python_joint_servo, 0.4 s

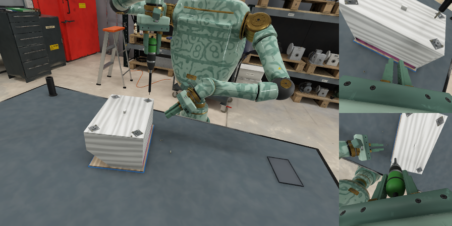R joints 101 18 -79 91 142 -128 65, 458 -51 405, 0 0 -100, 82 -57 0, 34. L joints 45 40 -77 115 34 -49 -128, 437 40 144, 51 -57 -65, -72 -69 4, 12. Torso joints 390. Base. Camera 1068 386 574, -76 -41 -51, -52 85 10
right.servo_j([1.762, 0.320, -1.387, 1.592, 2.480, -2.237, 1.130])
right.gripper.move(0.034)
left.servo_j([0.777, 0.706, -1.346, 2.001, 0.590, -0.849, -2.240])
left.gripper.move(0.012)
torso.move(0.390)
base.move(0.000, 0.000, 0.000)

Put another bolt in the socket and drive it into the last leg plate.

right.servo_j([1.738, 0.589, -1.358, 1.718, 2.521, -2.296, 1.025])
right.gripper.move(0.025)
left.servo_j([0.847, 0.567, -1.395, 1.863, 0.835, -1.146, -2.116])
torso.move(0.387)
